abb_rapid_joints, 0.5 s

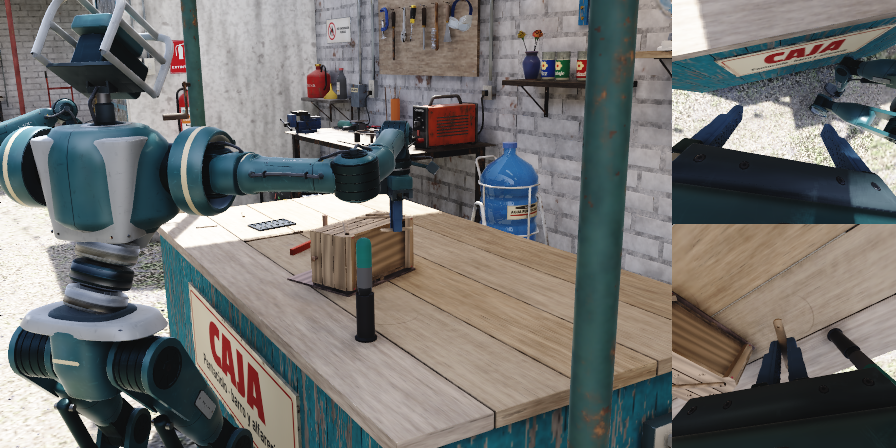R joints 91 98 -83 102 -88 98 64, 325 -537 207, -1 1 -100, -87 -50 0, 11. L joints 94 81 -76 113 -70 90 -35, 391 323 273, 12 -33 -94, -94 -34 0, 109. Torso joints 356. Base. Camera -1184 -928 599, 91 33 -24, 33 -94 -3
T_ROB_R: MoveAbsJ [90.9,97.7,-82.9,101.6,-88.2,97.9,64.2], vmax, fine, tool0;
T_ROB_R: g_MoveTo 10.6;
T_ROB_L: MoveAbsJ [94.4,81.1,-76.2,113.2,-70.0,89.9,-35.0], vmax, fine, tool0;
T_ROB_L: g_MoveTo 109.0;
Set_torso [356.5];
Set_base [0.0,0.0,0.0];

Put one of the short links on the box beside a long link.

T_ROB_R: MoveAbsJ [88.8,76.9,-81.6,87.1,-90.5,97.1,74.2], vmax, fine, tool0;
T_ROB_R: g_MoveTo 0.0;
T_ROB_L: MoveAbsJ [93.7,81.5,-76.7,113.7,-70.5,88.8,-35.3], vmax, fine, tool0;
Set_torso [363.2];
Set_base [-0.1,-0.1,0.0];
